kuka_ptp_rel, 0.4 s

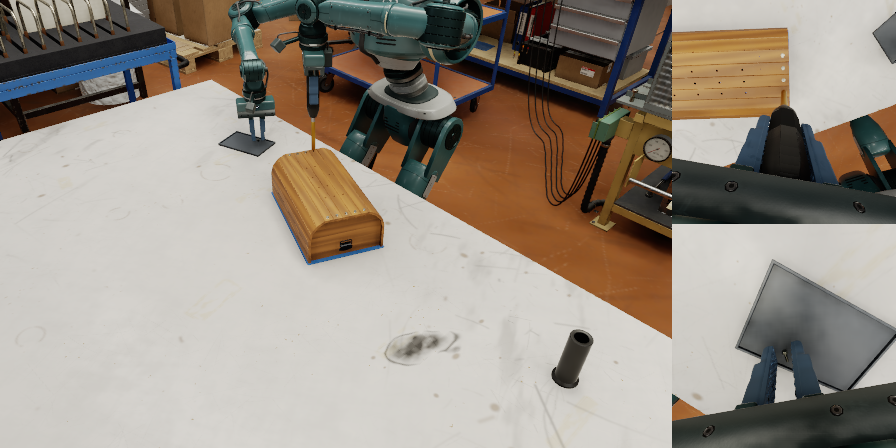R joints 62 54 -87 114 -113 79 2, 379 -214 785, 0 0 -100, 86 -50 0, 17. L joints 110 31 -98 107 -73 87 37, 411 90 1028, 0 0 -100, -60 -80 0, 31. Torso joints 376. Base. Camera 1225 1058 1586, -54 -59 -60, -74 67 1

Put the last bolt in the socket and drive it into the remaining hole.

R: PTP_REL {A1 -0.15, A2 -0.36, A3 -0.17, A4 -0.53, A5 -0.15, A6 -0.23, A7 -0.59}
R: GRIP(10.0)
L: PTP_REL {A1 -0.57, A2 0.00, A3 -0.33, A4 0.14, A5 -0.61, A6 -0.50, A7 0.07}
L: GRIP(0.0)
